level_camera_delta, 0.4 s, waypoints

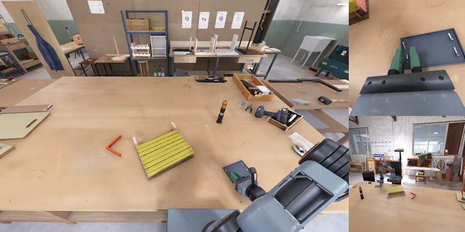R 339 713 322, -31 44 84, 94 1 34, 17. Base. Camera 1507, 0 65 76, 100 0 0

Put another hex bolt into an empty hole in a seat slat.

R500503497501498500494 B500500500
